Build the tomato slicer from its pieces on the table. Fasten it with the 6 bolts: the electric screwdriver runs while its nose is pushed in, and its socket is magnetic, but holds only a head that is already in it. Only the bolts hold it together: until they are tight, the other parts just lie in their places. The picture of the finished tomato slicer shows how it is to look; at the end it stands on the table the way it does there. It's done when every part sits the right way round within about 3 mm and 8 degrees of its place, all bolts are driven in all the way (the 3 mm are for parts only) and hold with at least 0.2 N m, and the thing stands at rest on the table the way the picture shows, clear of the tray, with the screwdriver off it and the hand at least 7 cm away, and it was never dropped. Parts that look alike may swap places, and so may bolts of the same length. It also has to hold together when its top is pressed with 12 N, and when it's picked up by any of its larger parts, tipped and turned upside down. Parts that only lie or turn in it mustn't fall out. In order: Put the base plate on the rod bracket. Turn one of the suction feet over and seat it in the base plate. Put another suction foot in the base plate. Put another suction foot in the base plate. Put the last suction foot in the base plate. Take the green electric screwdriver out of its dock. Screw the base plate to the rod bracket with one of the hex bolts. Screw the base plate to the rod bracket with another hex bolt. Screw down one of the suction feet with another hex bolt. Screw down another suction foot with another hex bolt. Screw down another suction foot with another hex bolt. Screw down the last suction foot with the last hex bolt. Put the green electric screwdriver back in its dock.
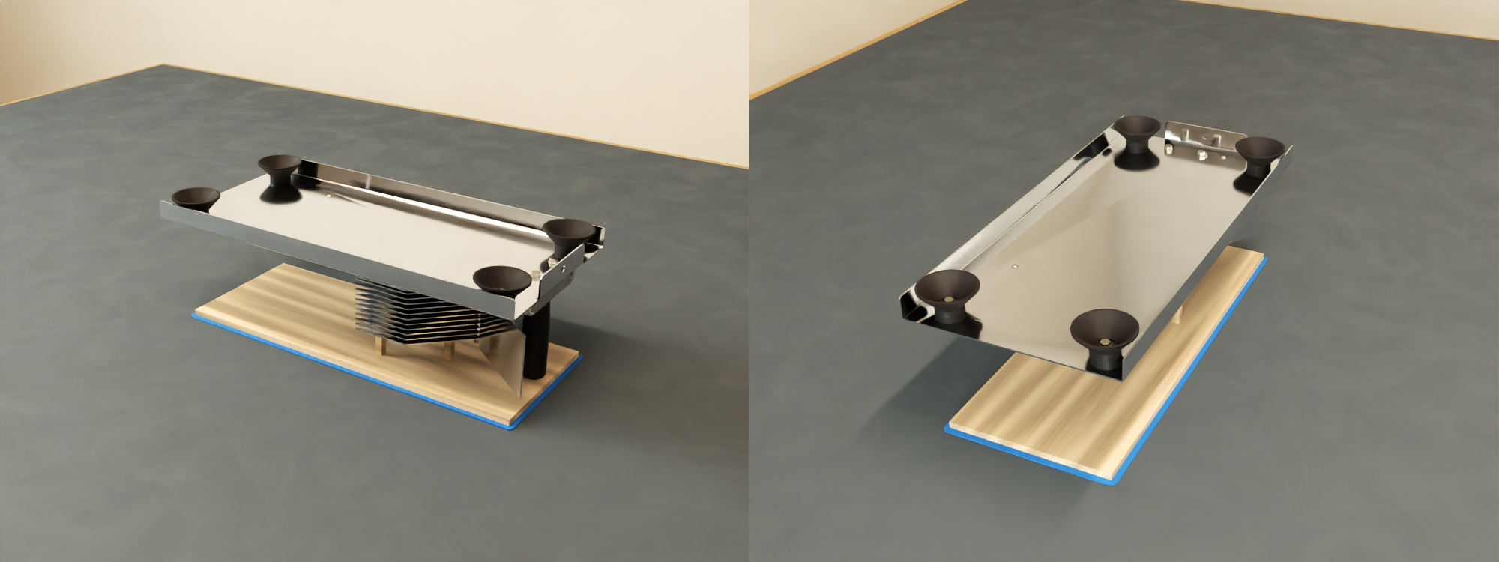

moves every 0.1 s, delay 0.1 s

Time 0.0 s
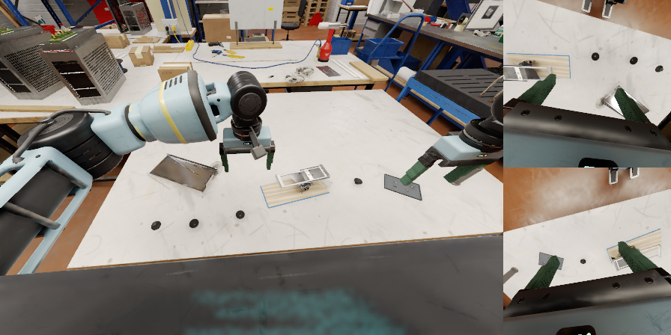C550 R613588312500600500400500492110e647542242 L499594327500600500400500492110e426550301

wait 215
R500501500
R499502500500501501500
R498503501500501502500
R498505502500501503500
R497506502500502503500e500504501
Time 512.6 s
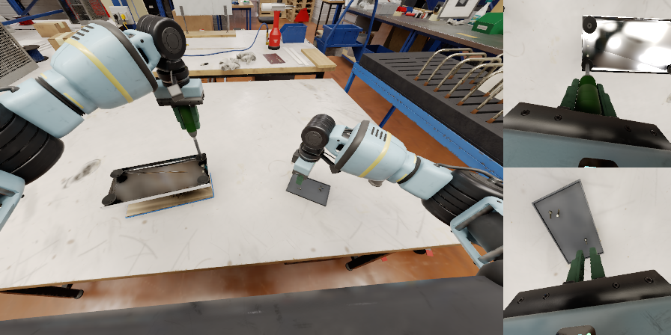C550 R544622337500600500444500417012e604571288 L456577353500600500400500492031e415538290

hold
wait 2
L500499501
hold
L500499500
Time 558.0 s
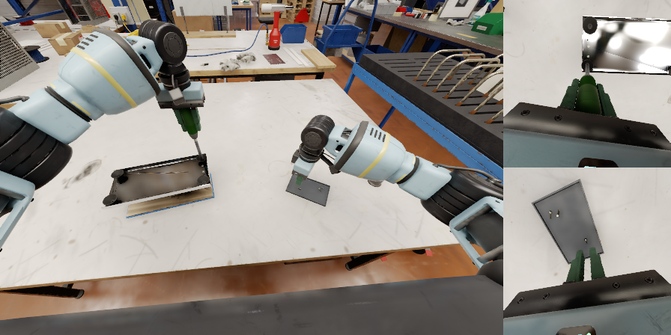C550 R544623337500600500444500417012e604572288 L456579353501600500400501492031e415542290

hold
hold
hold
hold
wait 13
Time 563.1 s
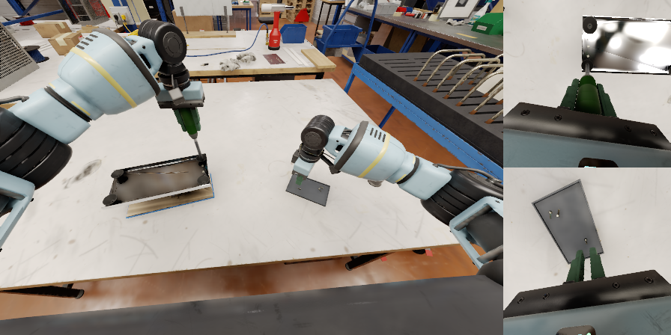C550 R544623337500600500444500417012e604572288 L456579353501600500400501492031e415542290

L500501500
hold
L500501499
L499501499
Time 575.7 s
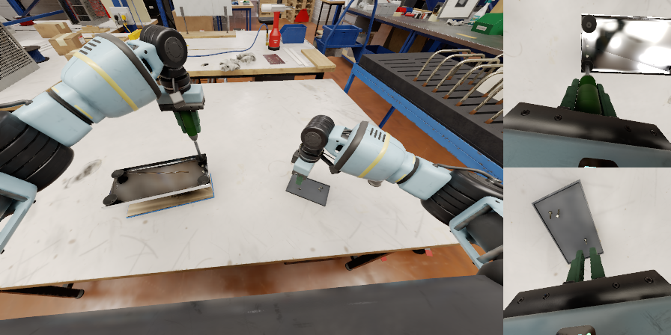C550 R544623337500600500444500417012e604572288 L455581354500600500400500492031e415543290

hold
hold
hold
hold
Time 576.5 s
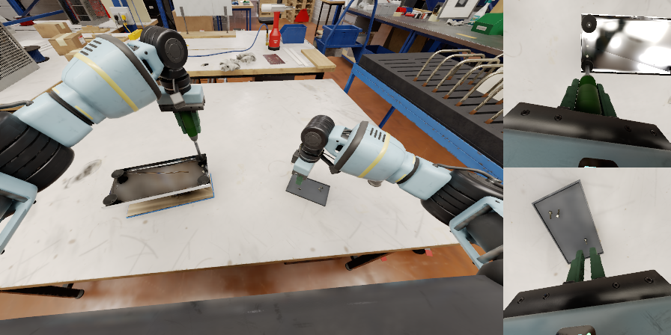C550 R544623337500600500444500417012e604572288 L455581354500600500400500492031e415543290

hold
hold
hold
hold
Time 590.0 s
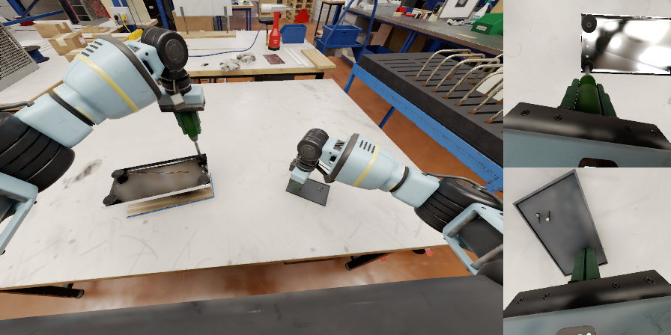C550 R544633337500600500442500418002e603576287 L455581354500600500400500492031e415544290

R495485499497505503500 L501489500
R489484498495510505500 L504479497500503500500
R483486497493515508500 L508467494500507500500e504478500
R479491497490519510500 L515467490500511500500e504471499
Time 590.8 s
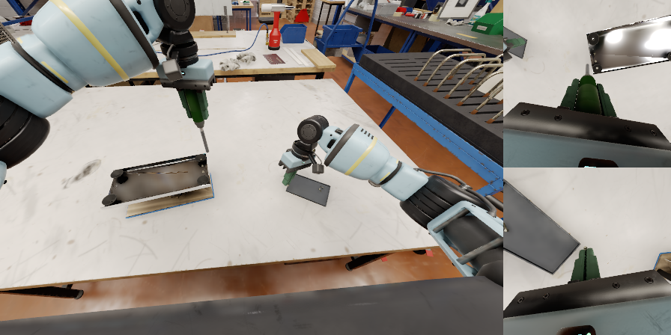C550 R530624335475595481417469454002e597577288 L468563345500600499402500518031e418528289

R475491499484521509500 L536501473500518499500
R476497497482520507500 L531515475499517500500
R477493499482519507500 L526517481500514500500
R477495497480518506500 L518515487500510500500
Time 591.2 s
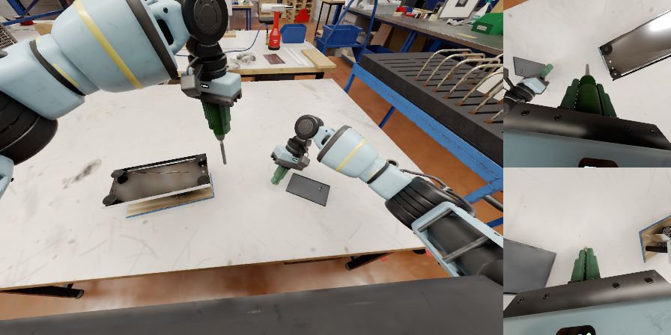C550 R520621335456584468413452492002e591580290 L483566334500600500410500543031e421528290

R476496497480518505500 L510511493499506500500
R475495497479517504500 L505505497500503499500
R475495497478516504500
R476495497477515504500 L500500500500500500500
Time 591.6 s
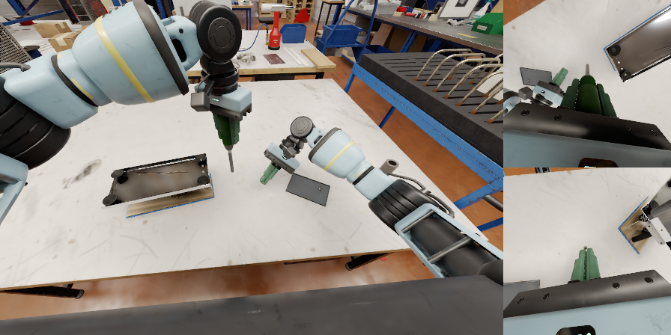C550 R509619333441568458420449531002e584583290 L487570332501600500414501551031e423531291

R476495497476514503500
R476495497476512503500
R476494497475511503500 L499499500
R477493498475510502500
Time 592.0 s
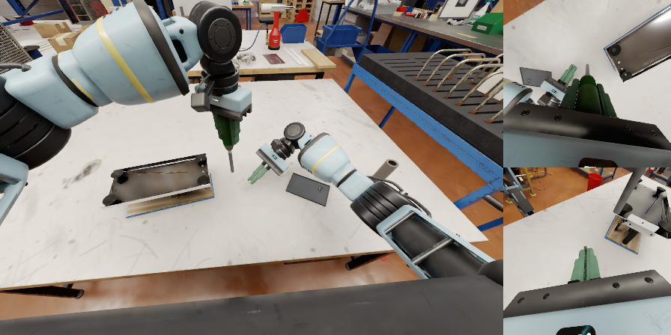C550 R498617332428547449431464563002e574586291 L487571332500600500414500550031e423531291

R478493498475509501500 L500499500
R480494498477507501500
R483494498479506501500
R488495499485504500500
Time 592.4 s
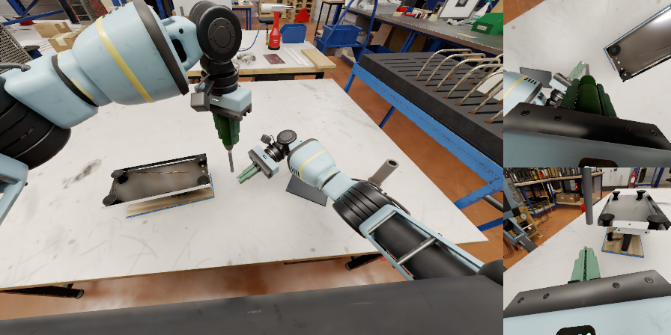C550 R489614331421526445441490580002e564586291 L487570332500600500414500550031e423531291

R493498500491502500500
R497499501496501500500
hold
hold
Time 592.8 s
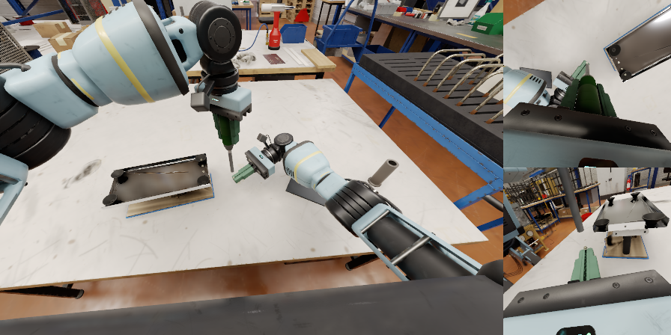C550 R486613331419519444443500582002e559585291 L487570332500600500414500550031e423531291

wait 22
L500500500
L500502500
L500505500
L501508499e499501500
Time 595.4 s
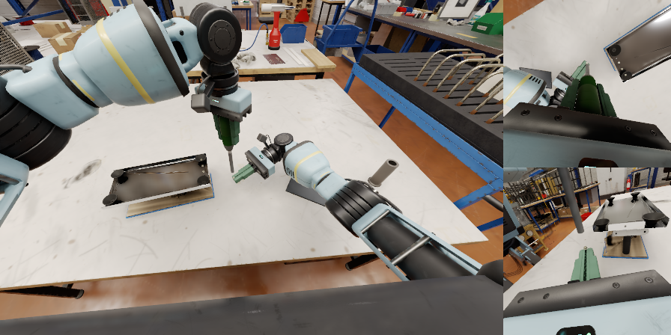C550 R487613331419519444443500582002e559585291 L487571332500600500414501550031e423531291

L501511499
L501512500
L501511500
L500507500
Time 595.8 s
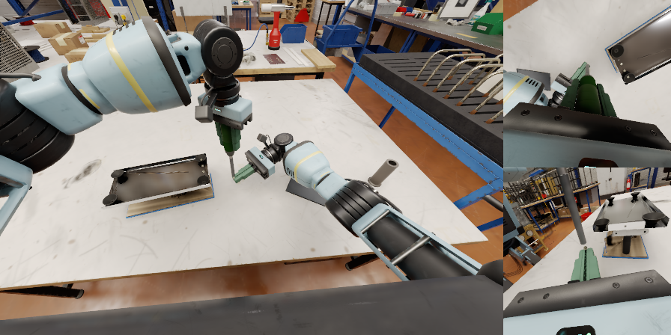C550 R487614331419519444443500582002e559585291 L487577332500600500414501550031e422533291

L499504500
hold
L499500500
hold
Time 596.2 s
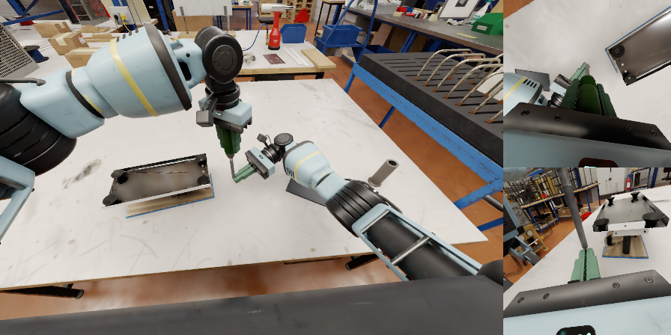C550 R486614331419520444443500582002e559585291 L487578332501600500414501550031e422534291

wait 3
L500500500
L501500499500497500500
L501501499500491500500
L500501499500484500500
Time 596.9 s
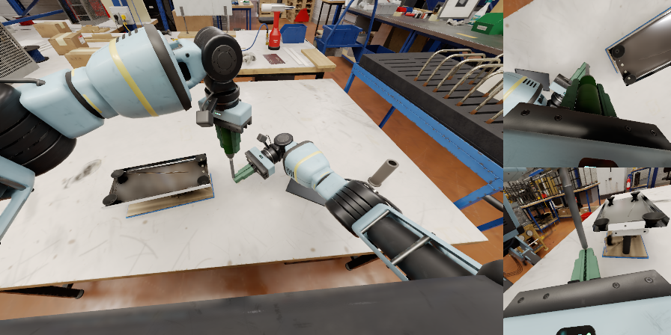C550 R487614331419520444443500582002e559585291 L487578332501600500413501549031e422534291

L500500500500479500500
L500500500499480500500
L500501501499483500500
L500501501500484500500
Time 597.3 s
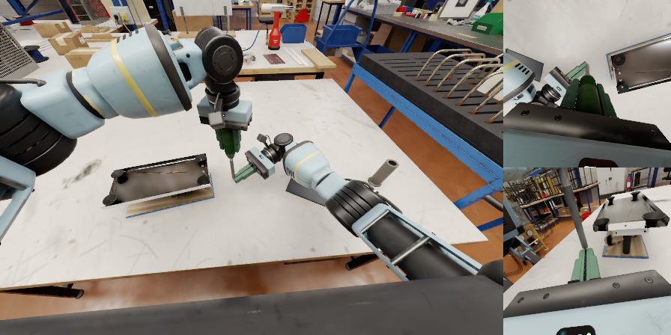C550 R487614331419520444443500582002e559585291 L487578332500600500403500523031e422535292

L499501501500484500500
L499500500500484500500
R499499499499500501500 L498500500500484500500
L498501500501484500500
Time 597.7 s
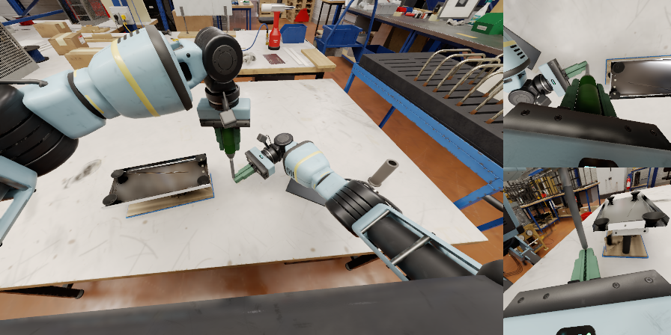C550 R487614331419520444443500582002e559585291 L487578332500600499400500498031e422535292

R500499500 L499501500501485500500
L499500500500485500500
L499499500500484500500
L498500499500484500500
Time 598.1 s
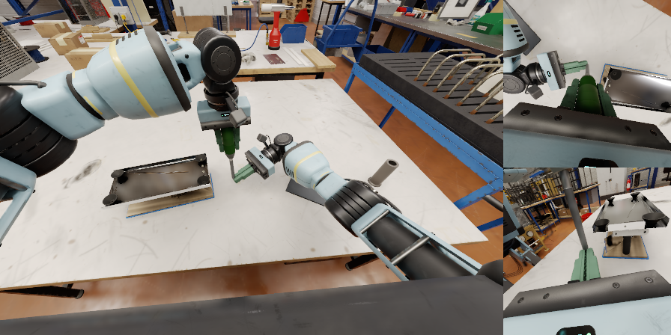C550 R486613331419519444443500582002e559585291 L486579332500600500403500475031e421535291

L498501499500483500500
L499501499500479500500
L500500500500481501500
L501500500500496501500
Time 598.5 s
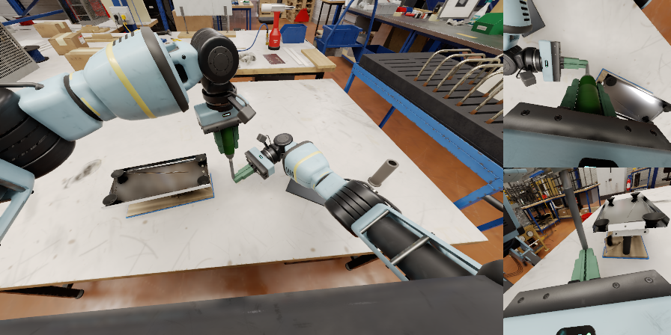C550 R486614331419519444443500582001e559585291 L486579332501600500416501445031e421536291

L501500500500513500500
L501501500500525500500
L501501500500530500500
L501500500500532500500
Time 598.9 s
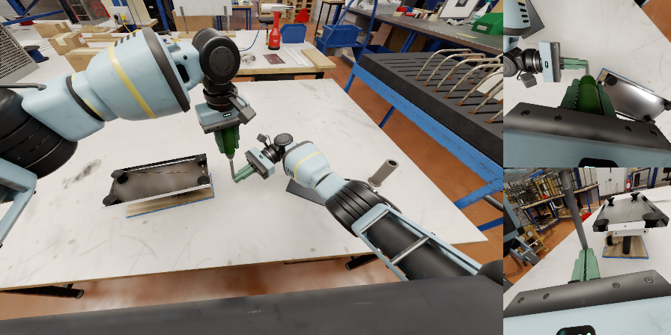C550 R486614331419519444443500582001e559585291 L486579332500600500406500466031e421536292

L501500500500532500500
L501501500500532500500
L501501500500532500500
L501500500500530500500
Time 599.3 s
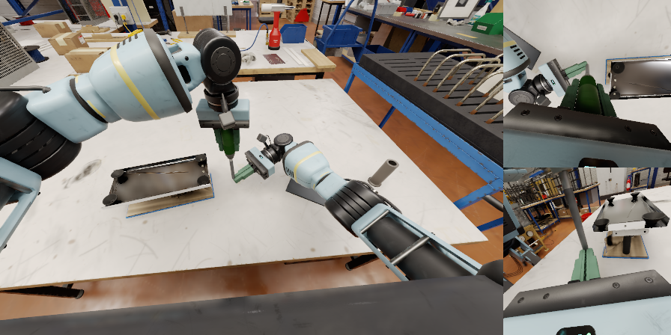C550 R486614331419519444443500582001e559585291 L486579332501600500400501508031e422537292

L501500500500524500500
L501500500500508500500
L500501500500495500500
L500501500500494500500
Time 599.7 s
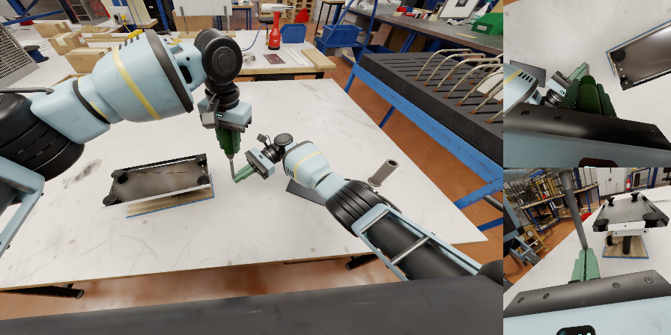C550 R486614331419519444443500582001e559585291 L487579332500600499408501538031e422538292

L500500500500497500500
hold
hold
Le515551501
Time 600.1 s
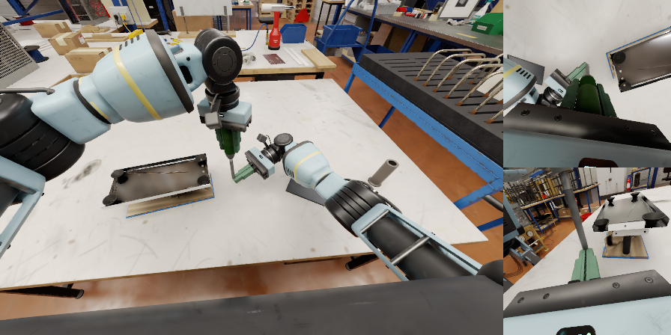C550 R486614331419519444443500582001e559585291 L487579332500600499406501533031e422538292

hold
hold
hold
hold
